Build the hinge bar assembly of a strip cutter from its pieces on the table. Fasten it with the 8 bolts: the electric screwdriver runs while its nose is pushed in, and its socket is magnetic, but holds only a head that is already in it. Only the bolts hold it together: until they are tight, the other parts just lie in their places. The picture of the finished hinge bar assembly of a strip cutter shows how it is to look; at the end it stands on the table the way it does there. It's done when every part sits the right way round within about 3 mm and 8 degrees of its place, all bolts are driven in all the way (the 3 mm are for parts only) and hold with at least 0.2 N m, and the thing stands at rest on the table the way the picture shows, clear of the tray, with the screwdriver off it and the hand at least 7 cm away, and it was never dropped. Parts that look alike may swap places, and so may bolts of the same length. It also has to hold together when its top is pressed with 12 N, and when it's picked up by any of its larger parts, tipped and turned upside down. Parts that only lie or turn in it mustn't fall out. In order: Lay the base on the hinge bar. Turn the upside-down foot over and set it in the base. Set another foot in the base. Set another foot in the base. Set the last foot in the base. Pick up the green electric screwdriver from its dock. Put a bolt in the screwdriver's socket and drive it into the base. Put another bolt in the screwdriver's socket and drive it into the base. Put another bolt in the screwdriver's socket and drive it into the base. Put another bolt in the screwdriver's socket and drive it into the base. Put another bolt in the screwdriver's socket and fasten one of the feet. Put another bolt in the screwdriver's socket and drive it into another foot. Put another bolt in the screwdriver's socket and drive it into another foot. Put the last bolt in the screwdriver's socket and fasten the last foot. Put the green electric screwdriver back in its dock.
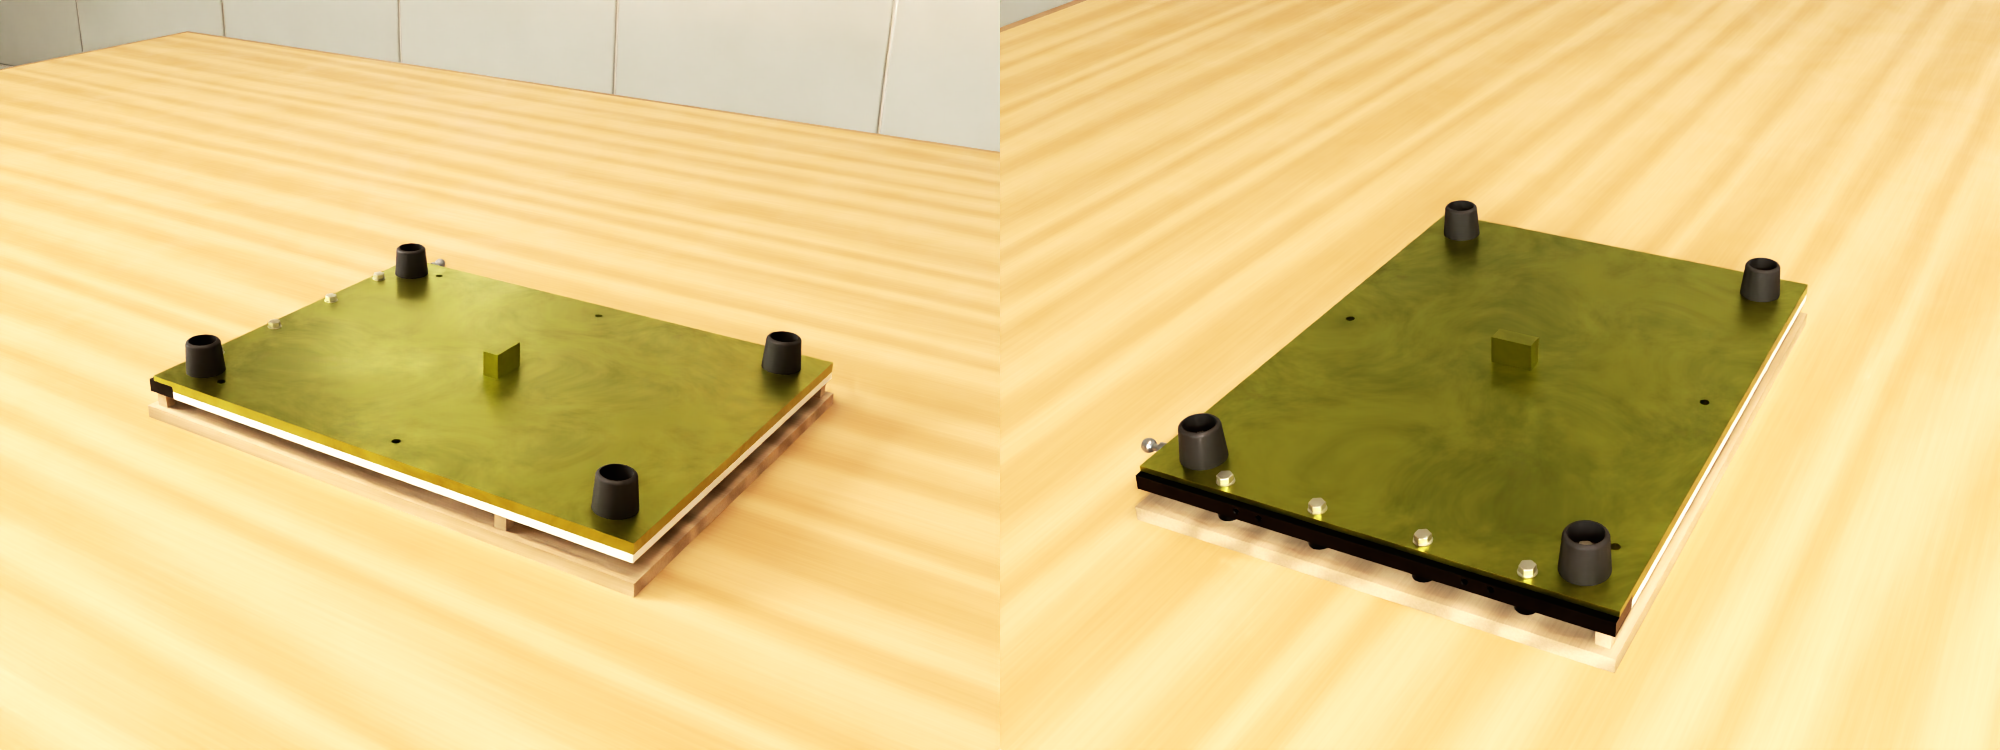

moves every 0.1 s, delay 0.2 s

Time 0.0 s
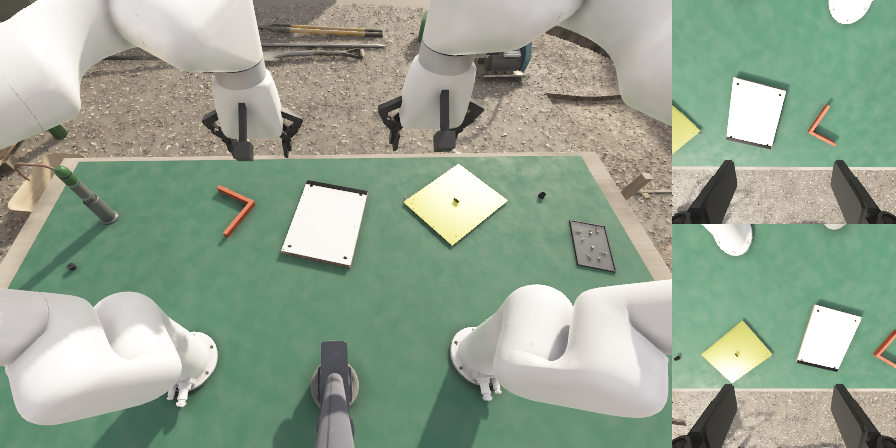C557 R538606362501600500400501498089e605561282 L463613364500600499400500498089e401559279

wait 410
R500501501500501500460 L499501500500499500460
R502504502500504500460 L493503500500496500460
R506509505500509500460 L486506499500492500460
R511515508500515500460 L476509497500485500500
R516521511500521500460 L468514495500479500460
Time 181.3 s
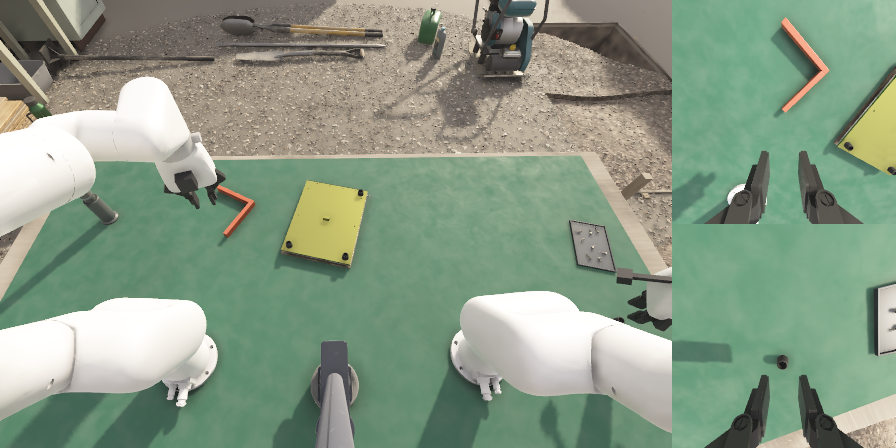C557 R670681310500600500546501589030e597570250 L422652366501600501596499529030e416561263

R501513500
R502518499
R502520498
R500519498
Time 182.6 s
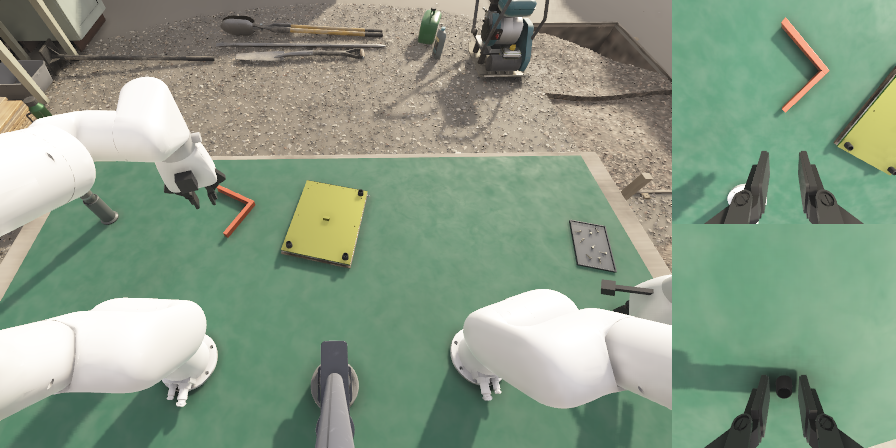C557 R670694309500600499546501589030e606571254 L422652366501600501596499529030e416561263

hold
hold
hold
hold
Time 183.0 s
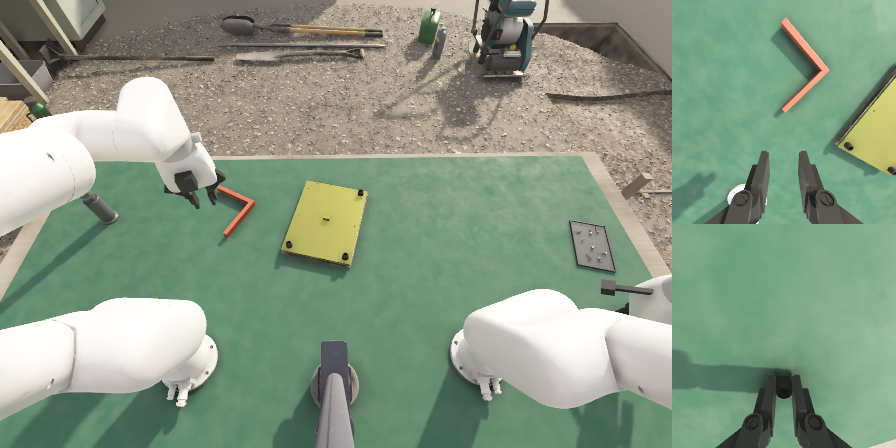C557 R670694309500600499546501589016e606571254 L422652366501600501596499529030e416561263

hold
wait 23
R500497500
R500492500
R500485500
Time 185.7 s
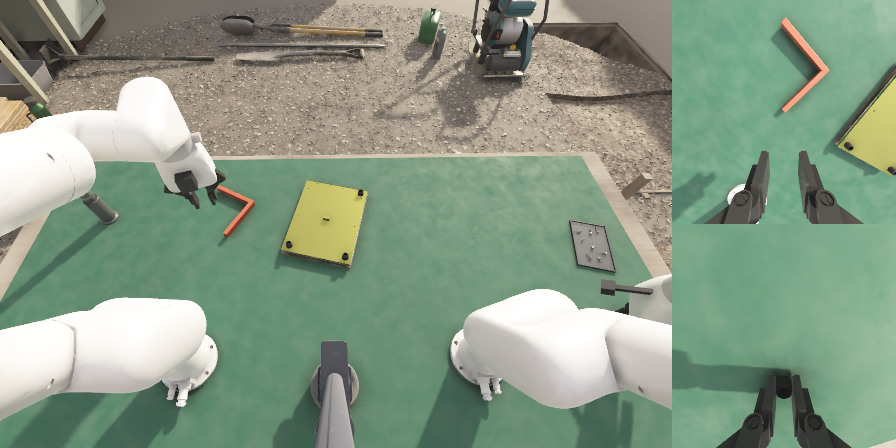C557 R670694309500600499546501589016e606571254 L422652366501600501596499529030e416561263

R498480500
R492478503
R484480507
R475485513
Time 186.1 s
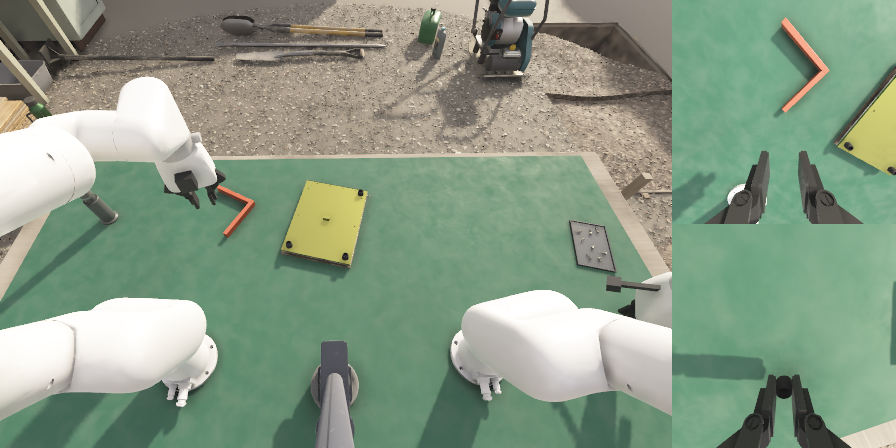C557 R669687309500600500546500589016e599569253 L422652366501600501596499529030e416561263

R466492517
R459496523
R455497527
R454499526e492505490
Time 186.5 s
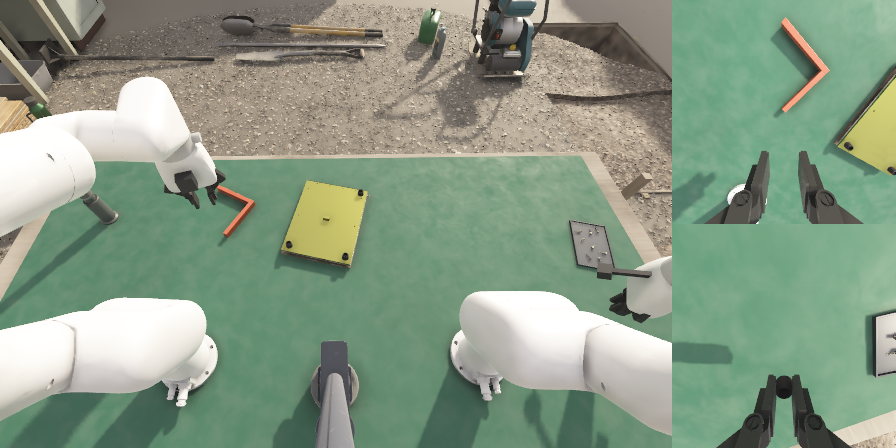C557 R657681315500600500546500589016e591569249 L422652366501600501596499529030e416561263

R452501524
R450500525
R452499525
R455499524
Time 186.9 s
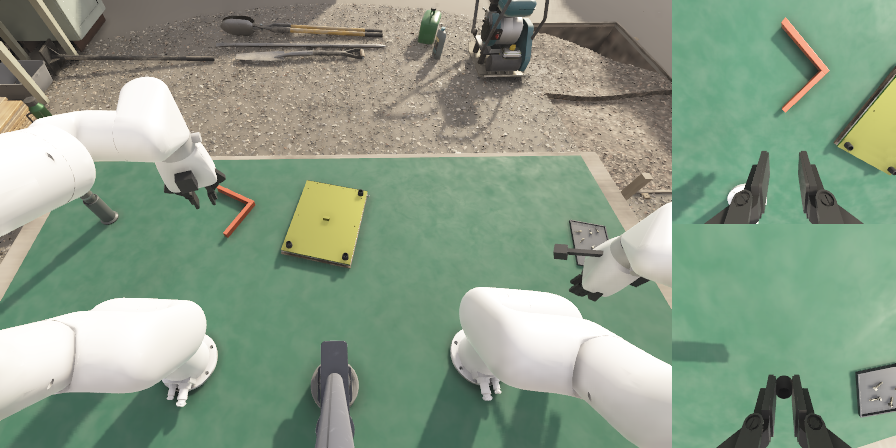C557 R636681327500600499546501589016e588571246 L422652366501600501596499529030e416561263

R453499525
R454499525
R455499525
R454499525
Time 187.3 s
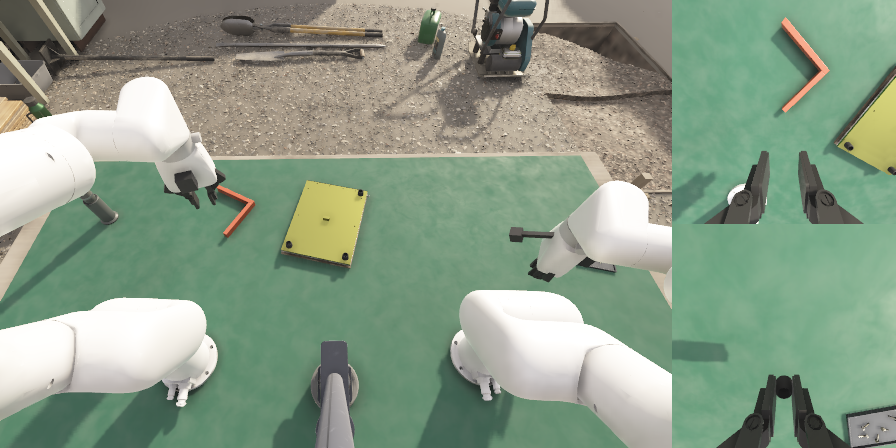C557 R616680337500600499546501589016e591571247 L422652366501600501596499529030e416561263

R454498524
R455499526
R455500529
R455500527
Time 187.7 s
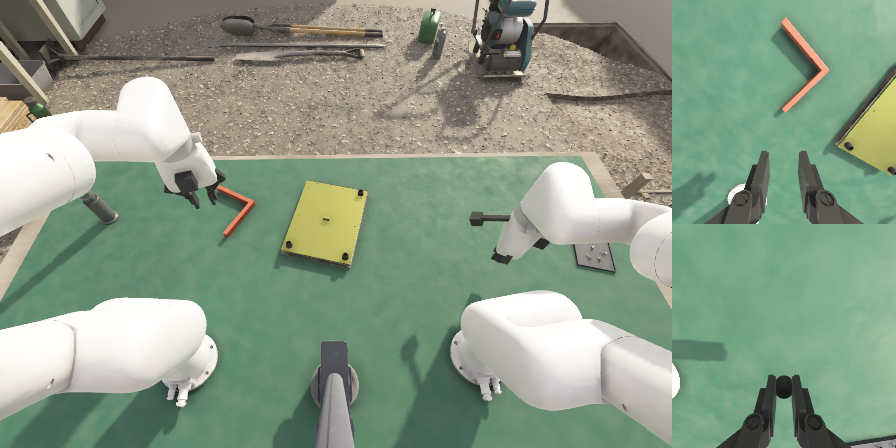C557 R596679348500600499546501589016e597566258 L422652366501600501596499529030e416561263

R455499525
R455498526
R454497528
R454498527
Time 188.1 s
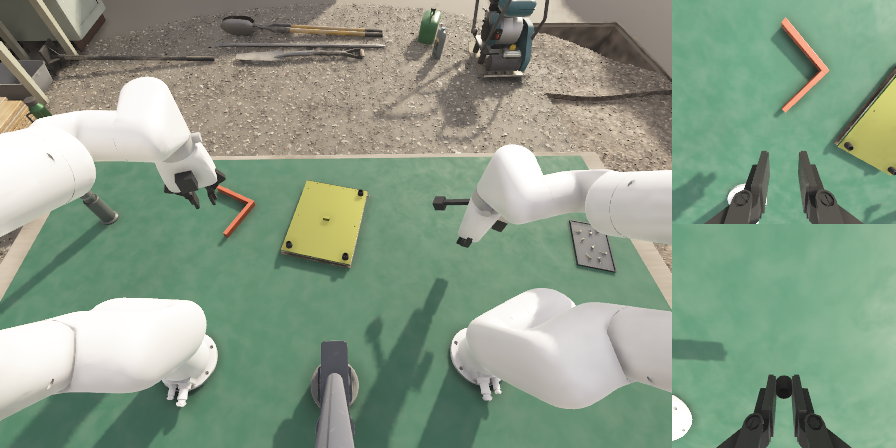C557 R577679359500600499546501589016e596560276 L422652366501600501596499529030e416561263

R454499524
R453498525
R455498526
R456499526
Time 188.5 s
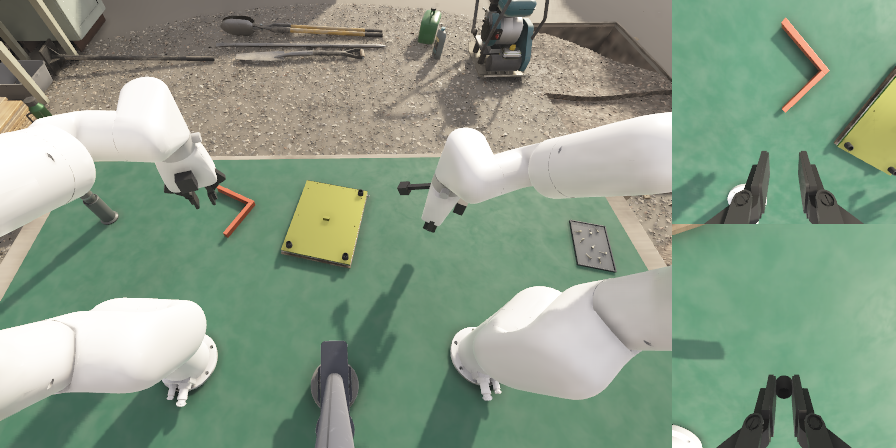C557 R557679370500600499546501589016e586557291 L422652366501600501596499529030e416561263

R457499525
R454499526
R454498525
R454498525
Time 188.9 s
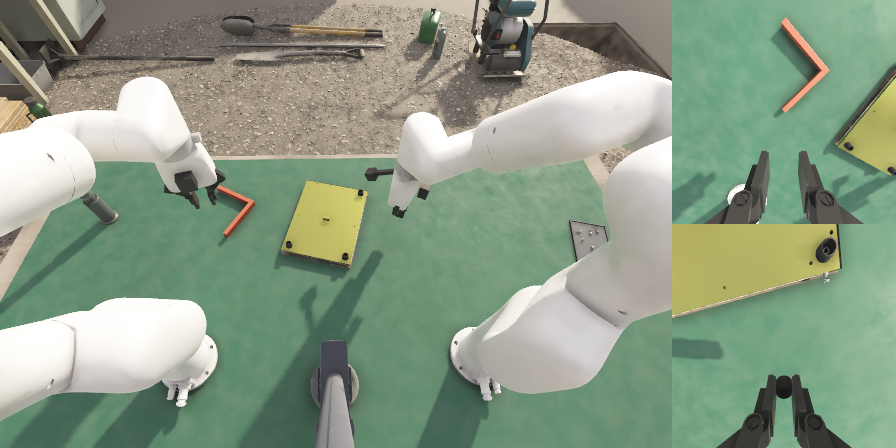C557 R537678381500600499546501589016e573559303 L422652366501600501596499529030e416561263

R455497526
R456498525e469514519
R456499525
R454499524
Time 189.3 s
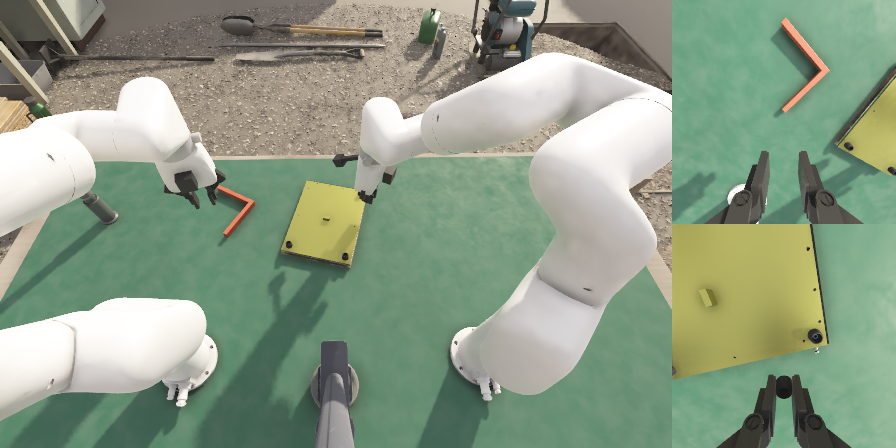C557 R517677392500600499546501589016e560564313 L422652366501600501596499529030e416561263

R455498523
R455497522
R458498523
R461503521
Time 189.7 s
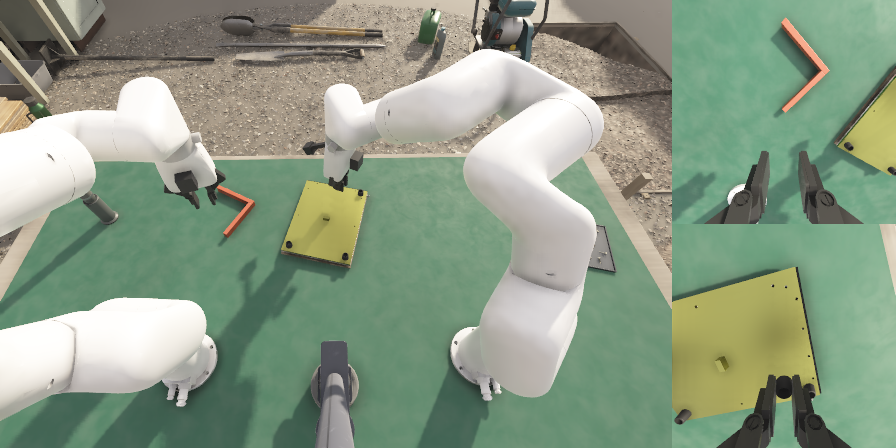C557 R497677402500600499546501589016e548573321 L422652366501600501596499529030e416561263

R469509518
R479514513
R487514508
R494512505
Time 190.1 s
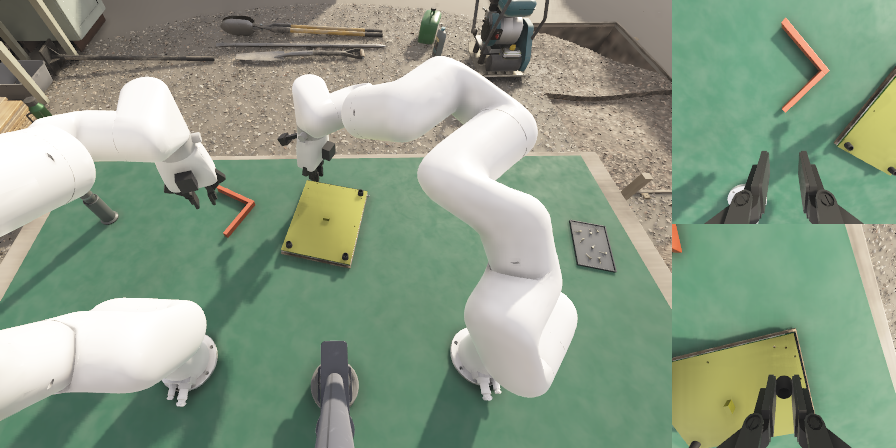C557 R482679410500600499546501589016e540584329 L422652366501600501596499529030e416561263

R499509502
R500505501
R500503499
hold
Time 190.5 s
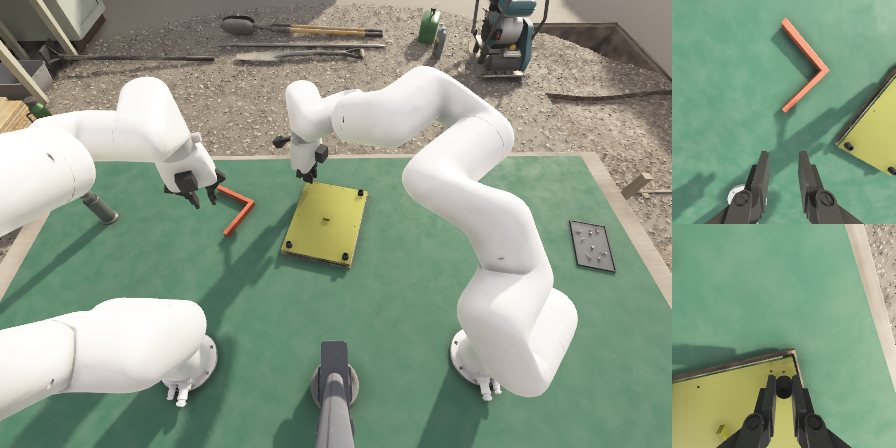C557 R480684412500600500546501589016e538586330 L422652366501600501596499529030e416561263

hold
hold
hold
hold
hold
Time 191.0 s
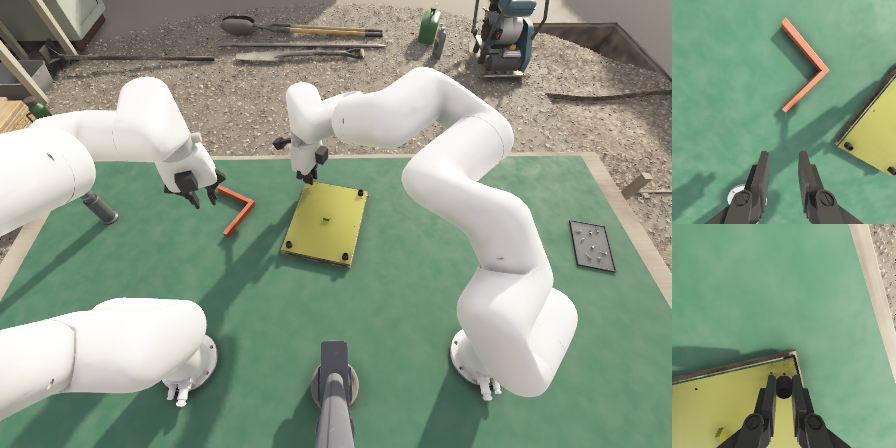C557 R480684412500600500546501589016e538586330 L422652366501600501596499529030e416561263

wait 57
R501502500
R501504500
R501505500
R500505499
R500506500
R500506499
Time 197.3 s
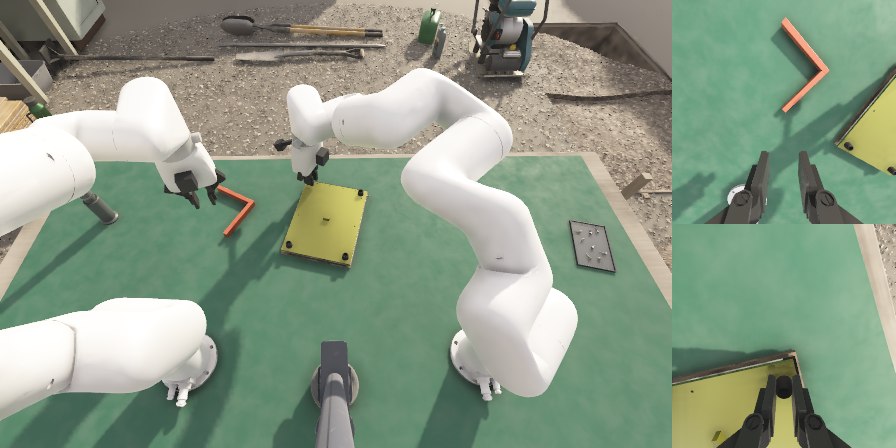C557 R480686412500600500546500589016e538587330 L422652366501600501596499529030e416561263

R501504500
R500502500
R500502500
R500502500
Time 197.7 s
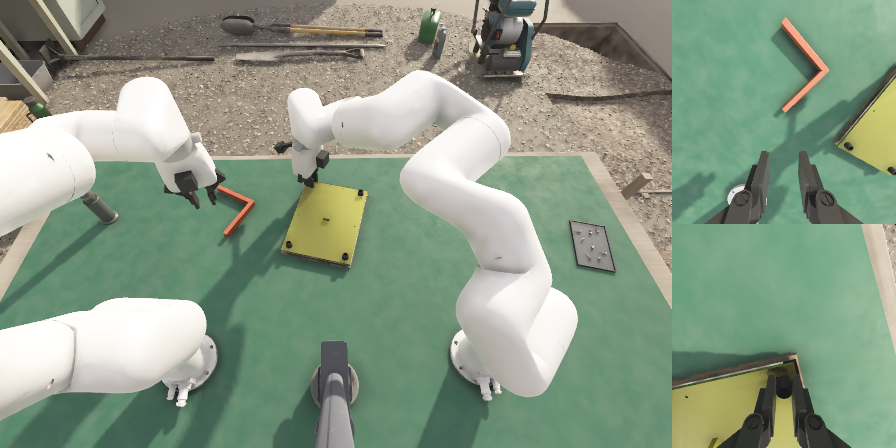C557 R480688412500600500546500589016e538587331 L422652366501600501596499529030e416561263

hold
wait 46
R500500500500500500515 L499500500500500500525
R500500500500500500514 L496500501500497500500
L492499502501493500500
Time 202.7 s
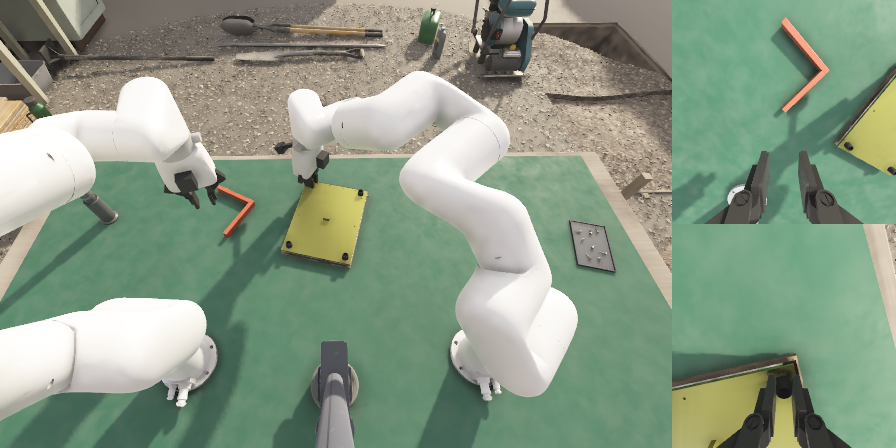C557 R480688412500600500546501589016e538587331 L422652366501600501596499529030e416561263

L486498504502487500500
L480496505503481500500
R499498500 L474494506504475499500
R499495500 L469493507505471499500
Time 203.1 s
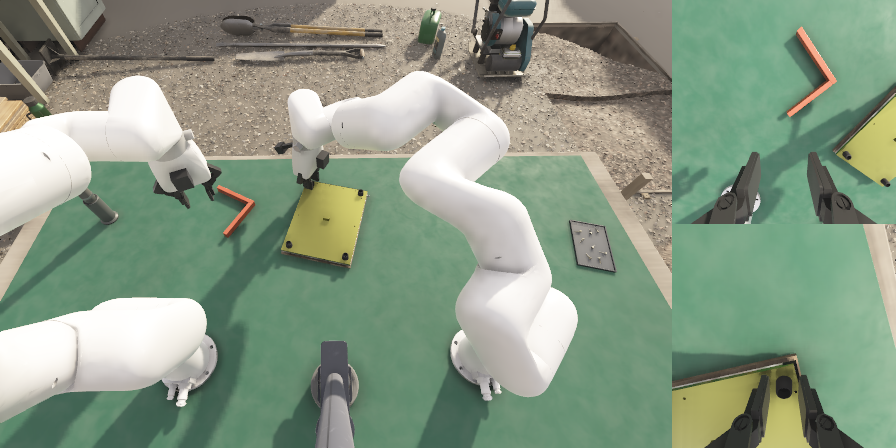C557 R480688412500600500546501589030e538587331 L417651367500600504588498547056e417561263

R500487499 L467493507506469499500
R502480499500501500479 L470494507505470498500
R508477497500504500500 L468494507505470497500
R517481494500507501500 L468495506505470497500
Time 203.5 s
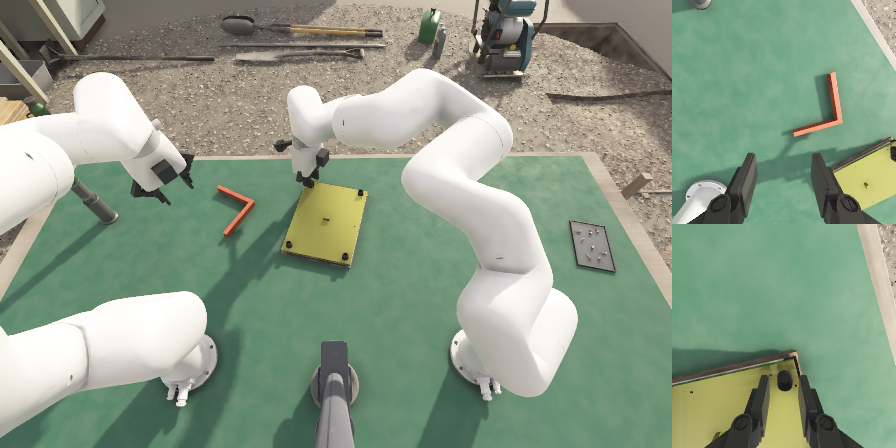C557 R480683411499600500546500589030e539585330 L403648371500599511559491580055e420561262

R528485491500512501500 L468494506506470496500
R538488489501517502500 L468494506506470496500
R544494487500520503500e521474479 L466494507506470495500
R549499486500522503500 L467494508506470495500
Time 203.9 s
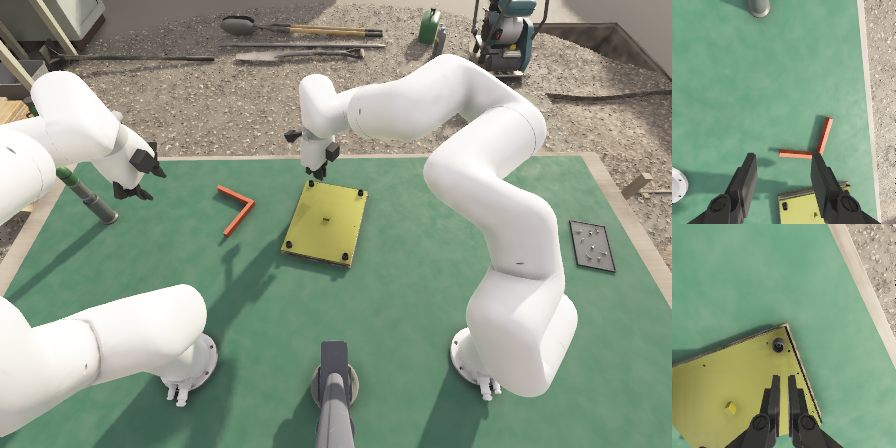C557 R492676408497600501561501579008e546575323 L389645373499598519517482597055e423561264

R550502487500523502500 L466494509505470494500
R551502489500523502500 L467493509506470493500
R551501487499523503500 L467494508506470492500
R552497487499523503500 L468494509506471492500
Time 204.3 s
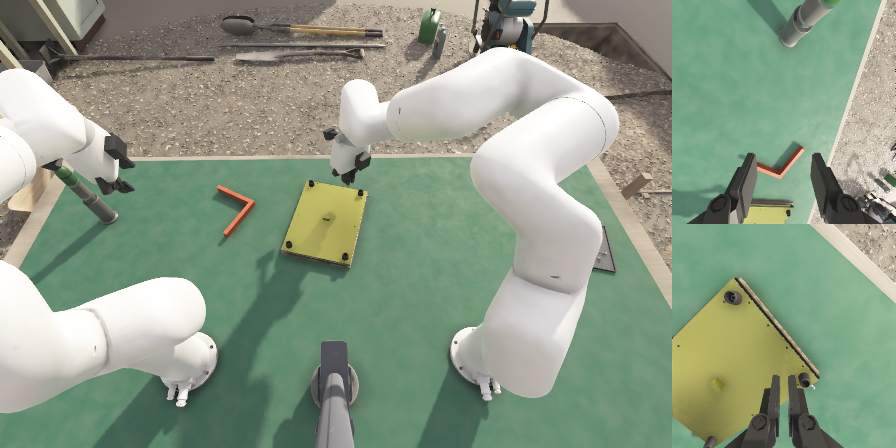C557 R513676402494600502584504554008e556566315 L374643377498596526470474592055e423559269

R552498485499523503500 L468495507505471492500
R551502485499523503500 L468495506506471491500
R550504486499522503500 L468494505506471491500
R550504487499522504500 L467494506506471490500
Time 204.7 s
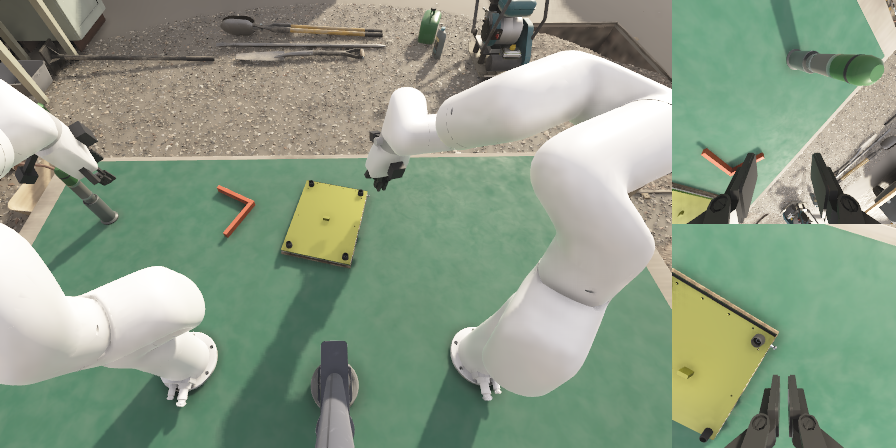C557 R536676396490599504597509522008e568560308 L360640380498594533431474568055e421558276

R553503486498523504500 L466493507506471489500
R551501485498522504500 L467495507506473489500
R551499486498523504500 L468495506506474489500
R551499486497523504500 L471498506506474489500
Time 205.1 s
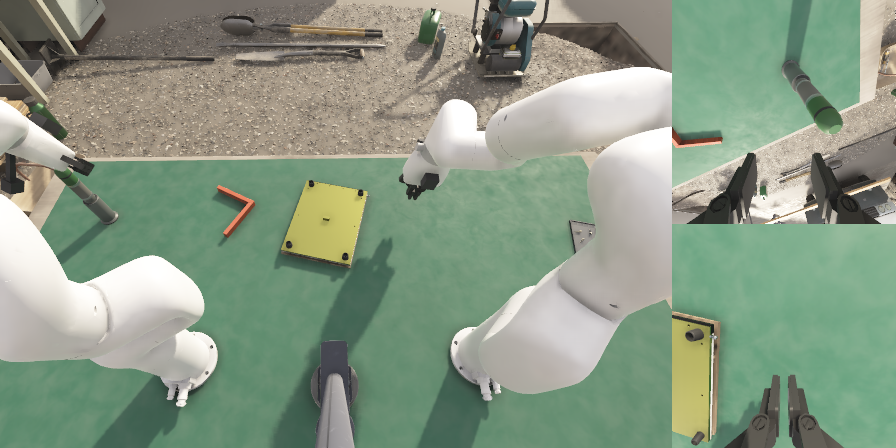C557 R558677390485599506598515488008e580558301 L345638383497591540406484530055e417557282

R550499486497522504500 L476500504505478490500
R551499487497522504500 L483501504504485493500
R552500486497522504500e516501484 L488501502502490496500
R550500486497522504500 L494504501501495498500
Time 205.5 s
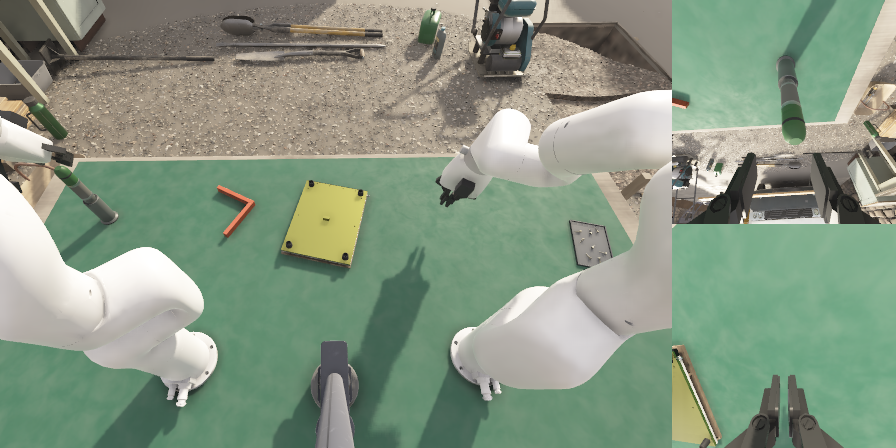C557 R580677384481598508587520455008e588557293 L334637385496589546400498497055e412557288

R549500487496522504500
R550500487496522504500 L499502500
R551501486496522504500 L500500500500500500500
R551502484496522505500
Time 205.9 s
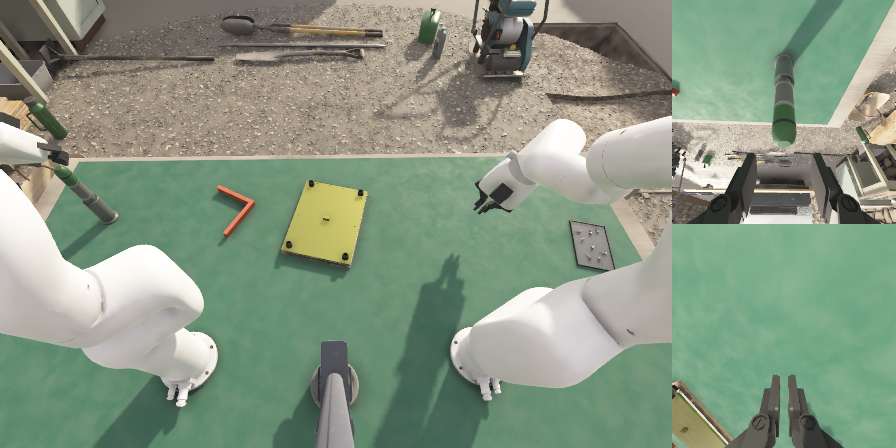C557 R602677378478597510566522428008e592558288 L333638385496588547400500492055e411557289

R551501484496522505500
R552501484495523505500
R549500487495522505500
R550501487495522505500
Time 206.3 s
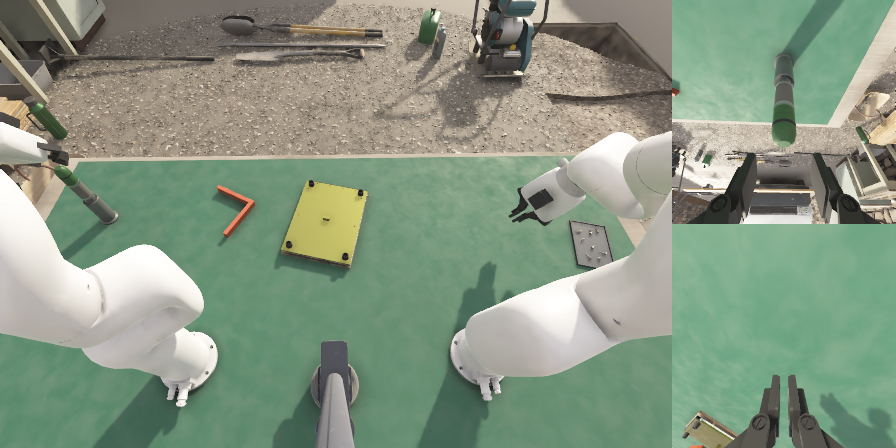C557 R624677371474596512536521409008e591558292 L333638385496588546400500492055e411557289

R551501487495522505500
R550502486495521505500e492513555
R550502486495522505500
R547501486495521506500
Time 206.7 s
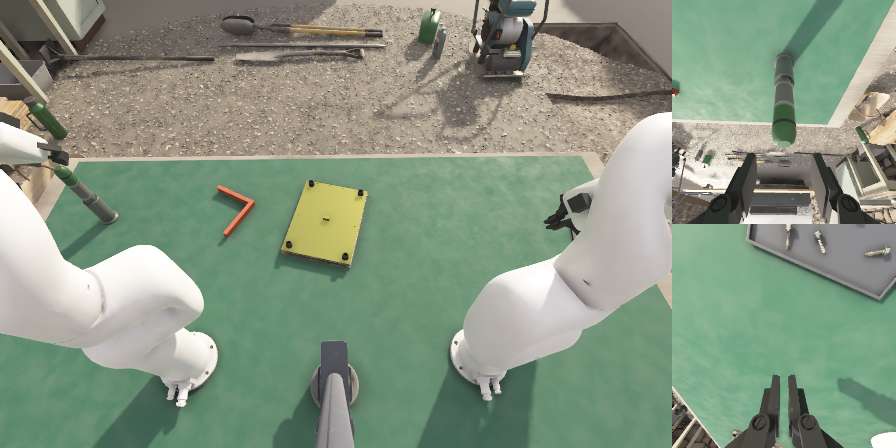C557 R646678365471595514502515401008e587561312 L333638385496589546400500492055e411557289

R550502485494521506500
R548503486494520506500
R540506489495517505500
R534509490496514504500
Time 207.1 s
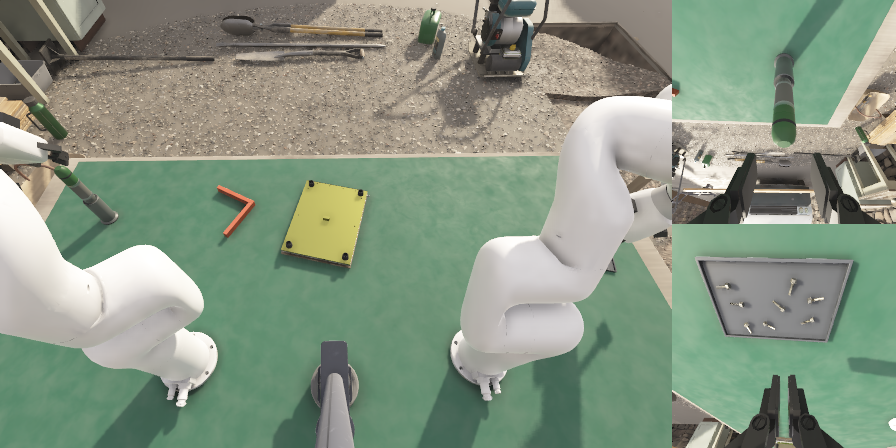C557 R667679359468593515471506404008e595570329 L333638385496589546400500492055e411557289

R521513495498509502500
R512516497499505501500
R504514500
R501511501
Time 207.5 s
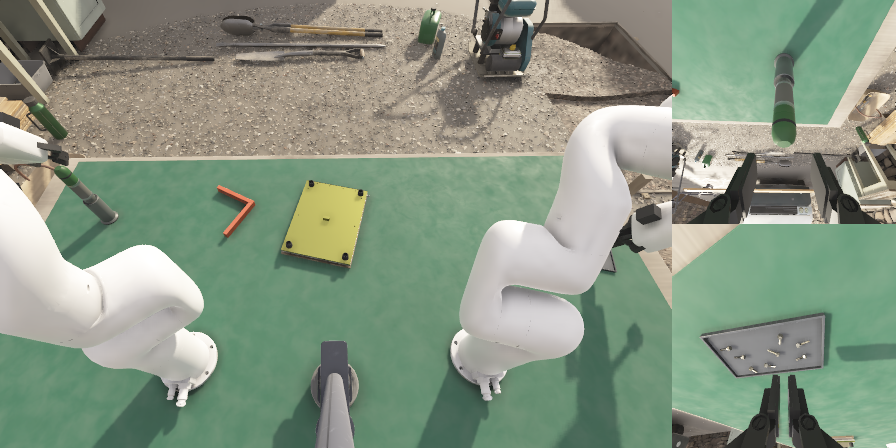C557 R677684356466593516457500410008e604578335 L333638385496589546400500492055e411557289

R501505501
R500502500
R500500500
hold
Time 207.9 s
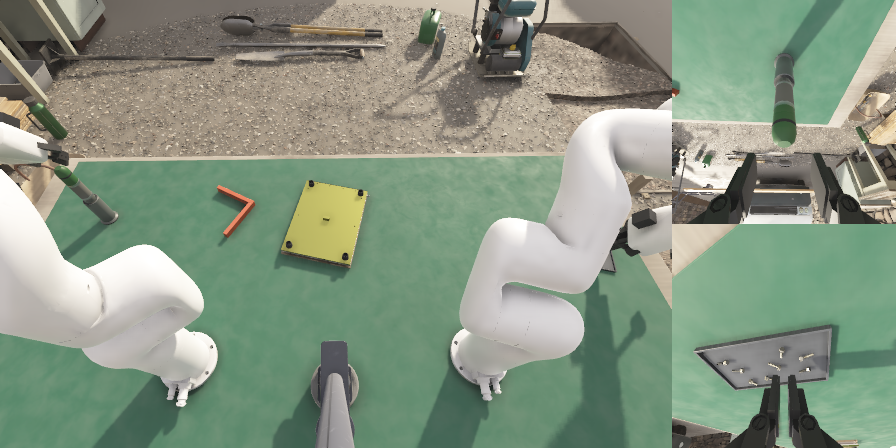C557 R678687357466593517457500410008e605579336 L333638385496588546400500492055e411557289

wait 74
R500501500500501500500
R501504500
R502506501500502500500
R501506501500502500500
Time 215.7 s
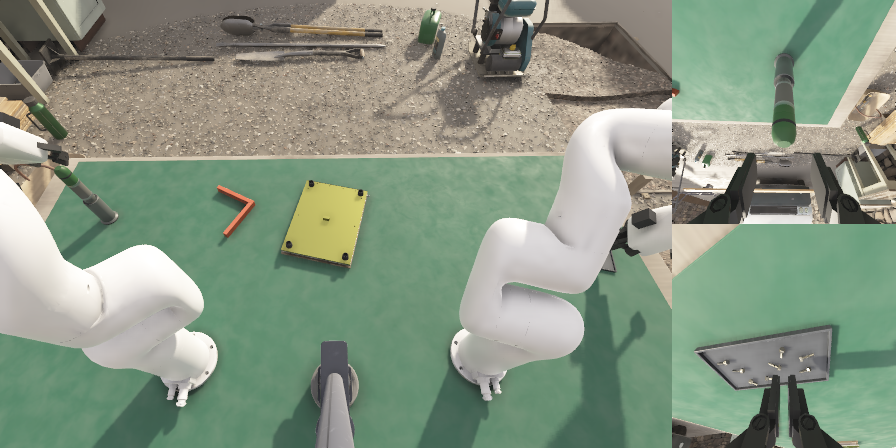C557 R678687357466593517456500410008e605579336 L333638385496588546400500492055e411557289

R501504501500502500500
R500505500500502500500
R501505500500502500500
R501505499
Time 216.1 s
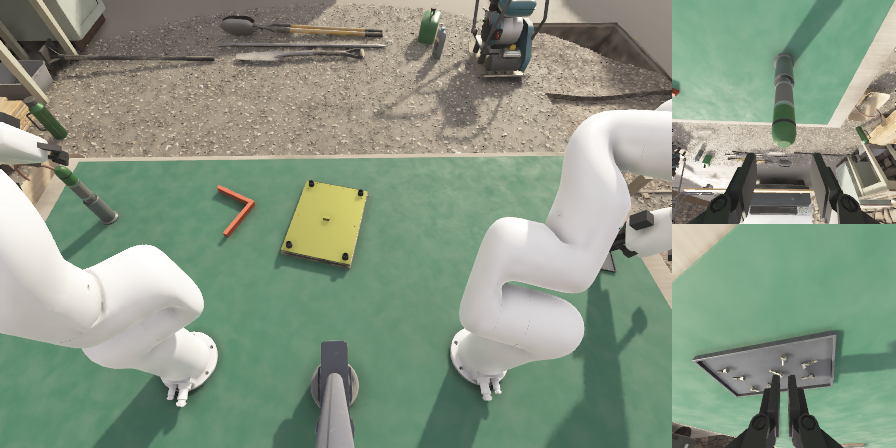C557 R678690357467593518454500411008e606581337 L333638385496588546400500492055e411557289

R501505499
R500504501
R500503501
R501502500
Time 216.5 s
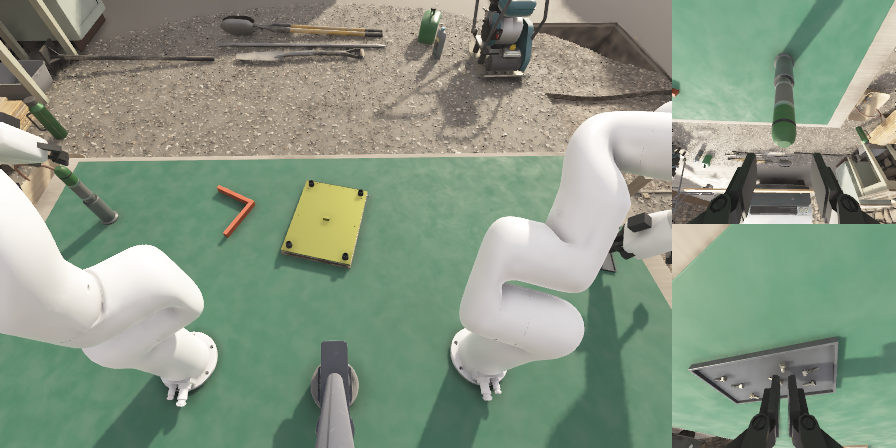C557 R678692357467593518452500412008e607582338 L333638385496588546400500492055e411557289

R501502500
R500502500
R500502500
R501502499
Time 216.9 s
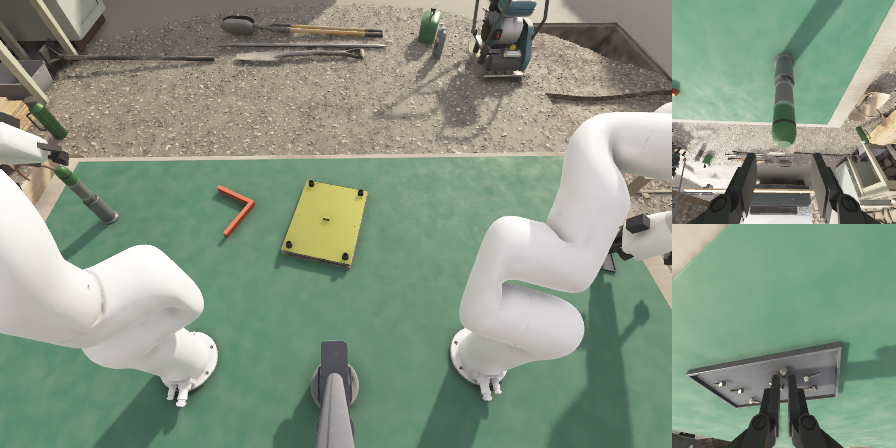C557 R679693357467593518452500412008e607582338 L333638385496588546400500492055e411557289

hold
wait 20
R500501500500501500495 L500501500
L500503500
L500506500
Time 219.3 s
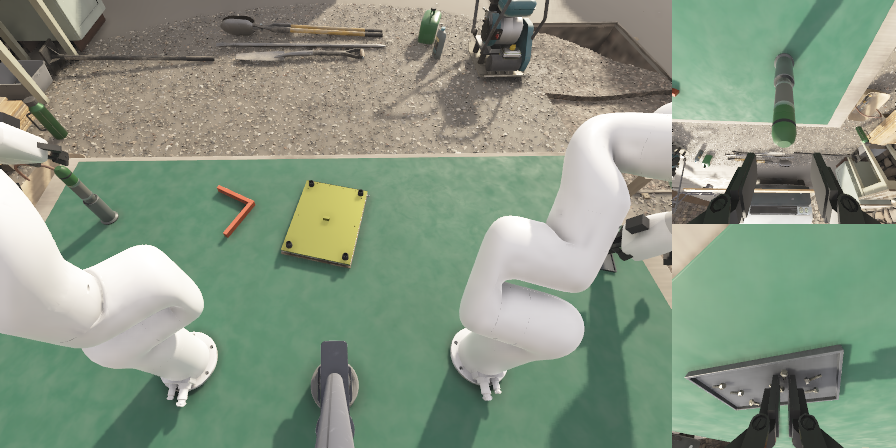C557 R679693357467593518452500412008e608582338 L333638385496588546400500492055e411557289

L500510500
L500515500499500500500
L500518501
L500519502
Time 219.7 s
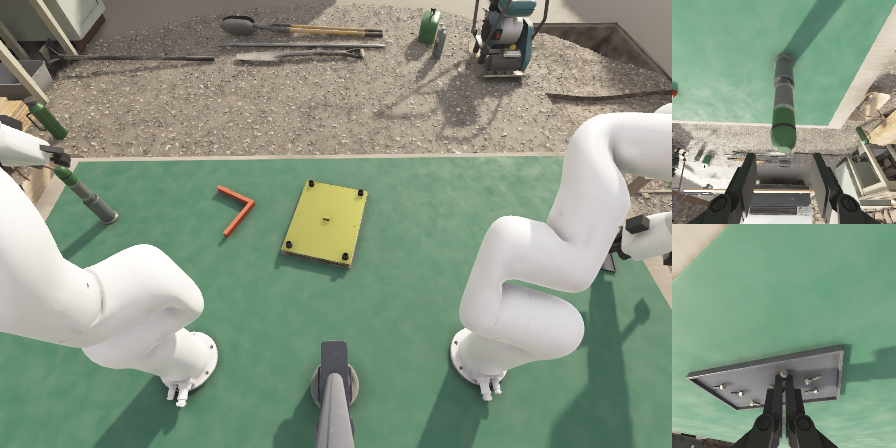C557 R679693357467593518452500412002e608582338 L333642385496589546400500492055e410557290

L500520501
R500499500 L500519500
R499496500 L501517500
R500492500 L502516500
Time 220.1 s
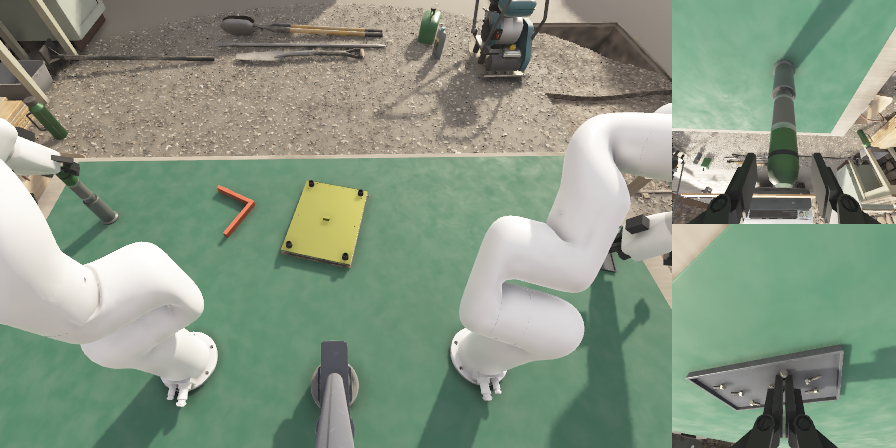C557 R679693357467593518452500412002e608582338 L333650385496589546400500492055e408558294

R501487500e495496499 L501513500
R501485501 L501511500
R500486501 L500506500
R500487499 L499502501500500500460
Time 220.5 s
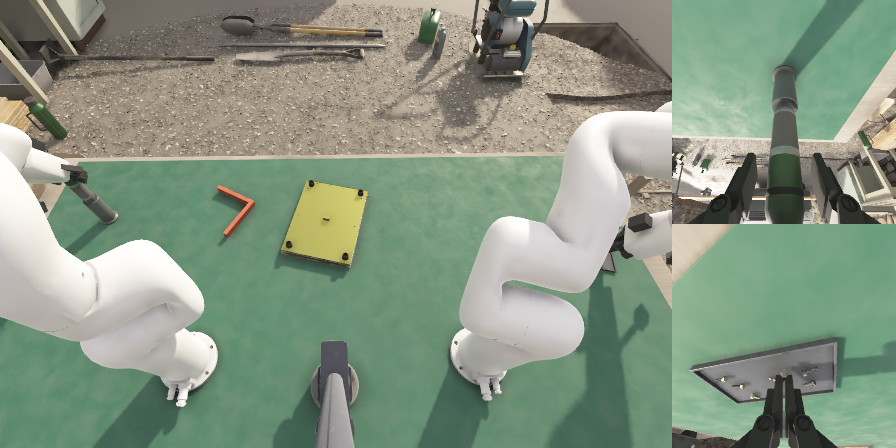C557 R679689357467593519452500413002e606580337 L333657385496589546400500492055e406558296

R500489500 L499501500499500500460
R500493500 L500500500500500500460
R500497500 L500500500500500500460
L500500500500500500460
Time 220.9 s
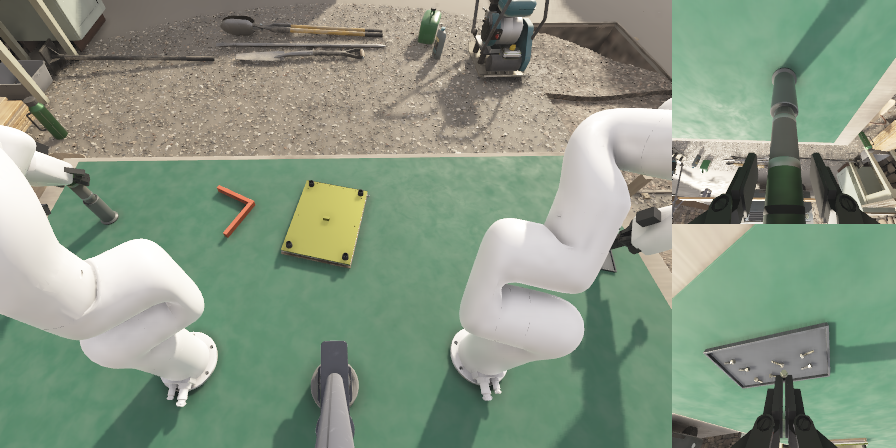C557 R679684357467593518452500412002e605578336 L333658385496589545400500492045e406558297

hold
L500500500
hold
hold
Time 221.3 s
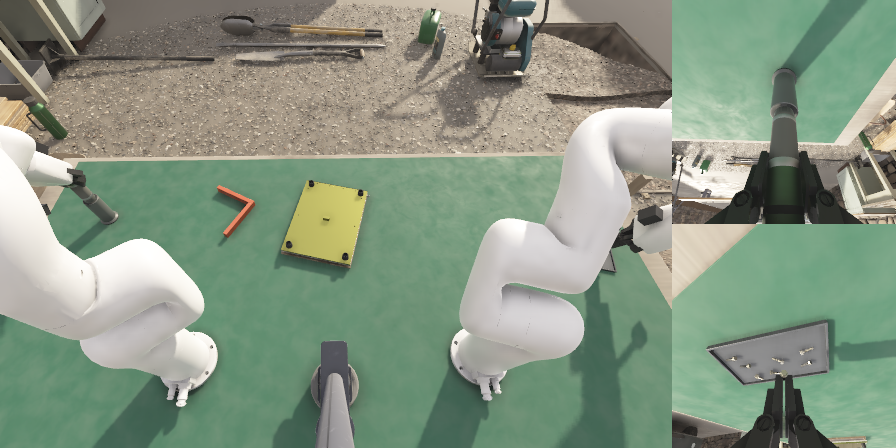C557 R679684357467593518452500412002e605578336 L333658385496589545400500492030e406558297

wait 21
R500498500500498500500 L500499500
R499494500501494499500 L500497500
R496490501502489499500 L500493500
R489487502502483499500 L500486500
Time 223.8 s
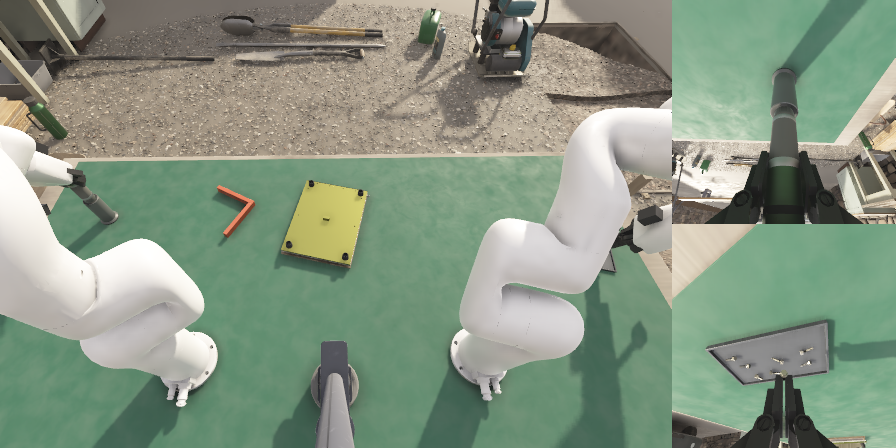C557 R679683357467593518454500411002e604578335 L333658385496589545400500492030e406558296

R480487505503477499500 L500477499
R471489508504472499500 L500470499
R465494509504470500500 L500467499
R461498512505469501500 L499464499
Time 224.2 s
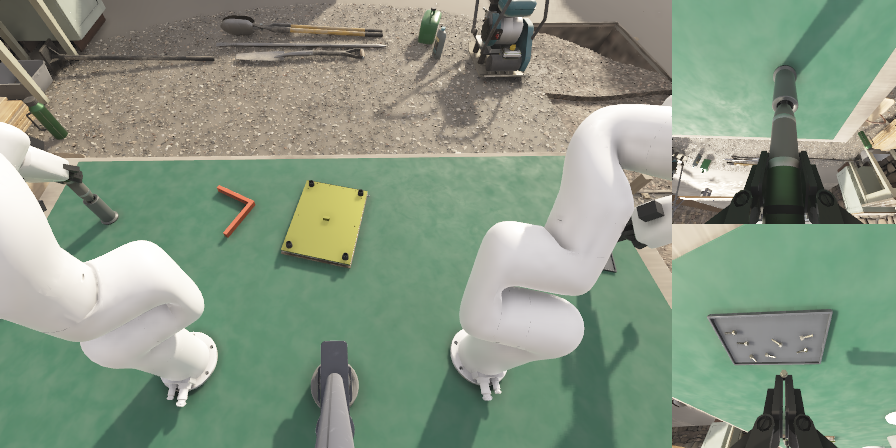C557 R672678358464593512481506402002e600573331 L333651385496589545400500492030e409558292

R459500513505469502500 L500464499
R458500514506469502500e485492492 L504468500499501500500
R461499512506470502500 L513477500499504500500
R459500511506469504500 L523483500499506501500
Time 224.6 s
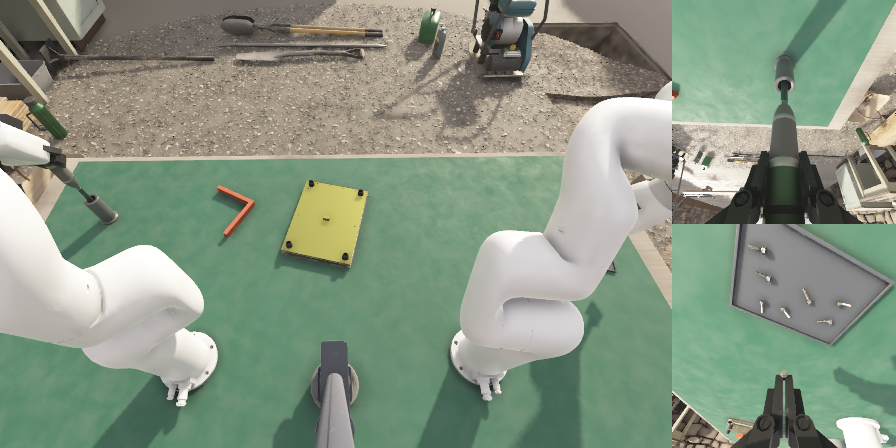C557 R655677363460592502527514405002e593568326 L333636385496589545400499492030e412557288

R458500510506469505500 L535489501498508501500
R458500510507470505500 L547496502497511501500
R459499510508470506500 L552498502497512501500
R457498511507470507500 L555497502497513500500
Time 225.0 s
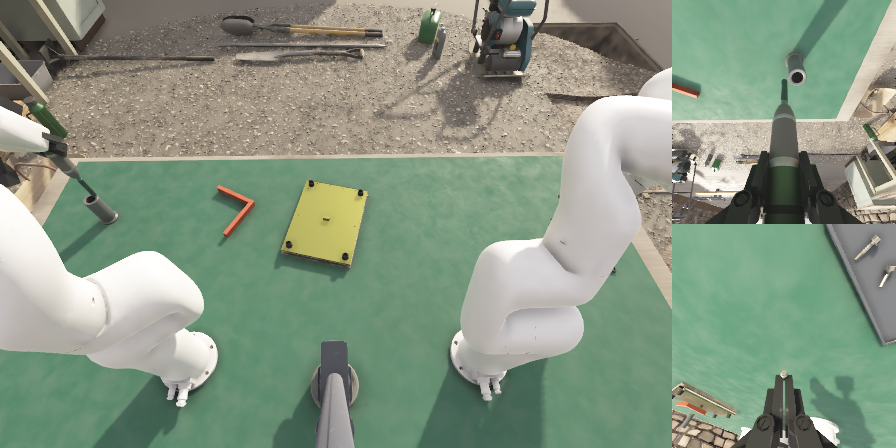C557 R638677368456590491565525428002e589565321 L345630385500590543400498502030e418557281

R459498511507471507500 L555497502497513500500
R461497514508471508500 L553497501498513500500
R460499514508471510500 L552498501498513500500
R460500515508472510500 L551498501498513500500
